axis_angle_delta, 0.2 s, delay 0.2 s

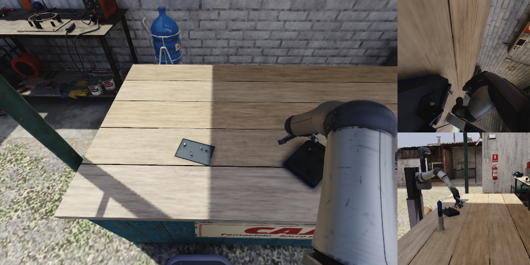R 558 -482 63, -28 -73 -63, 93 -36 0, 10, tips 14 24 90, 15 55 91, 5 37 62, -8 34 55. Base. Head 0 50. Camera 128 -2 607, 64 0 -77, 0 -100 0

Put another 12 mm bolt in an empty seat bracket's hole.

position: -0.5 9.0 -1.0; rotation: 0.78 -0.51 -0.37 11.4; gripper: 1.0; thumb: 0.0 0.0 0.0; index: 0.1 -0.1 0.0; middle: 0.0 0.0 0.0; ring: 0.0 0.0 -0.1
base: 0.0 0.0 0.0
